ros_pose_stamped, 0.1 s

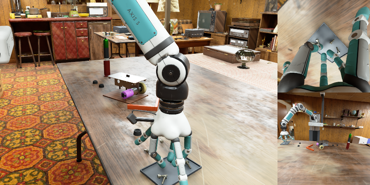R 521 -394 44, -1 -1 -100, 100 8 -1, 18, tips 0 -17 147, 108 -35 134, 10 14 146, -10 14 147, -113 -36 129. Base. Camera 230 -858 437, 38 86 -35, 92 -40 0
pose: {position: {x: 0.5208, y: -0.3944, z: 0.0437}, orientation: {x: -0.678, y: -0.735, z: 0.004, w: 0.000}}
gripper: {position: 0.0182}
thumb: {thumb_x: 0.0000, thumb_y: -0.0168, thumb_z: 0.1467}
index: {index_x: 0.1077, index_y: -0.0346, index_z: 0.1339}
middle: {middle_x: 0.0104, middle_y: 0.0140, middle_z: 0.1463}
ring: {ring_x: -0.0100, ring_y: 0.0138, ring_z: 0.1468}
little: {little_x: -0.1130, little_y: -0.0363, little_z: 0.1289}
base: {forward: 0.0000, left: 0.0000, turn_left: 0.000}

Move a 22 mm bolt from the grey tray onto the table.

pose: {position: {x: 0.5236, y: -0.3858, z: 0.0445}, orientation: {x: -0.811, y: -0.585, z: 0.000, w: 0.003}}
gripper: {position: 0.0188}
thumb: {thumb_x: 0.0000, thumb_y: -0.0164, thumb_z: 0.1468}
index: {index_x: 0.1117, index_y: -0.0366, index_z: 0.1309}
middle: {middle_x: 0.0104, middle_y: 0.0141, middle_z: 0.1463}
ring: {ring_x: -0.0102, ring_y: 0.0141, ring_z: 0.1463}
little: {little_x: -0.1123, little_y: -0.0360, little_z: 0.1295}
